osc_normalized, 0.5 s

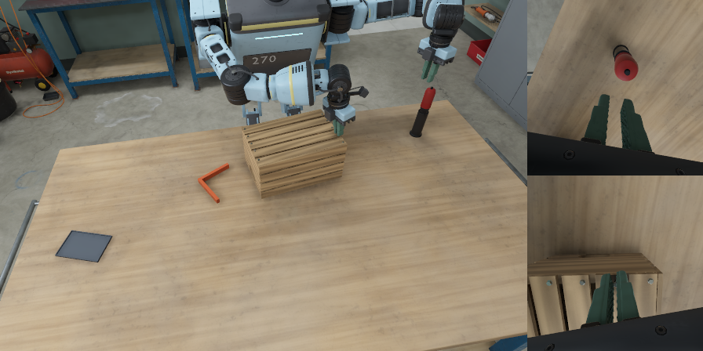R 462 150 176, -5 13 -99, 94 35 0, 6. L 341 500 267, 0 0 -100, 94 35 0, 16. Base. Camera 1331 -203 931, -68 7 -73, 15 99 -4

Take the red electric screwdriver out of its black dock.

[-0.002, -0.009, 0.035, 0.000, 0.000, 0.000, 0.05, 0.000, 0.000, 0.000, 0.000, 0.000, 0.000, 0.71, 0.000, 0.000, 0.000]
